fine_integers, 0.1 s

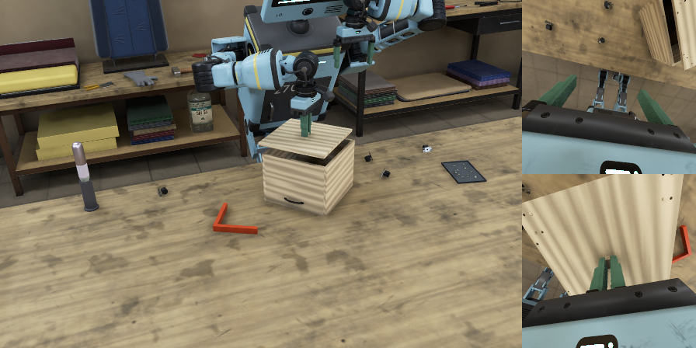R 541 -135 980, 0 -1 -100, 68 -73 1, 7. L 348 112 1115, 0 -1 -100, 0 -100 1, 110. Base. Camera 1907 -665 1622, -85 24 -47, 29 96 -5
54124,-13548,98028,29160,11486,-21,740,34768,11205,111538,31335,25,-32,11000,0,0,0

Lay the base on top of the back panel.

54180,-13691,98054,29180,11486,-21,0,34823,11058,111534,31351,23,-41,11000,-564,1249,-5
